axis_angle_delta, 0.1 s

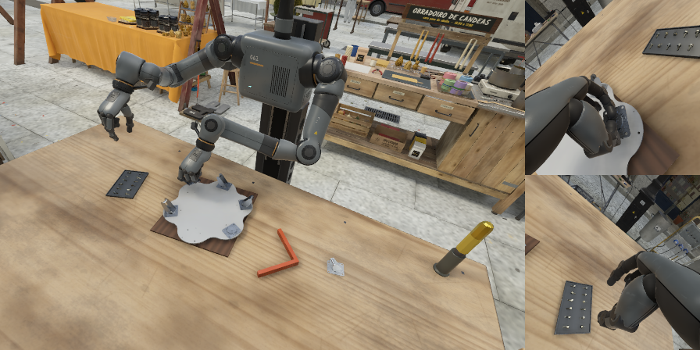R 561 -330 206, 0 1 -100, 100 0 0, 28, tips 17 16 123, 26 77 125, 6 44 75, -13 40 66. L 495 -92 64, -9 -5 -99, -99 10 9, 0, tips 17 -37 107, 25 -55 108, 6 -45 64, -14 -43 57. Camera 1036 405 690, -72 -30 -63, -46 88 11

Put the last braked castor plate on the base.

right position: 0.0 0.0 0.1; gripper: 2.8; thumb: 0.0 0.1 0.0; index: 0.0 -0.1 0.0; middle: 0.0 0.0 0.0; ring: 0.0 0.1 0.0
left position: 0.2 -0.7 -1.9; rotation: -0.40 -0.01 0.92 1.0; gripper: 0.0; thumb: 0.1 -0.3 -0.1; index: 0.0 0.4 -0.2; middle: 0.0 0.0 0.0; ring: 0.0 0.0 0.1
